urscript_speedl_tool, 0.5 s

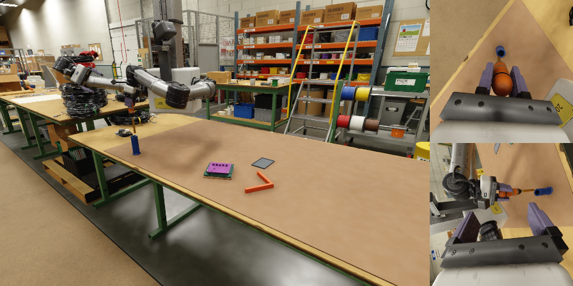R -627 112 1256, 87 50 -1, -47 82 -33, 92. L -475 232 1289, -31 95 4, 12 0 99, 31. Base. Camera 537, -1 35 94, 100 2 0

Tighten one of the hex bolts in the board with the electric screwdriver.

speedl(in_tool([0.000, 0.000, 0.000, 0.00, 0.00, 0.00]), a=5) # right
rq_move(5) # right
speedl(in_tool([0.000, 0.000, 0.000, 0.00, 0.00, 0.00]), a=5) # left
rq_move(254) # left
set_base([0.000, 0.000, 0.488])
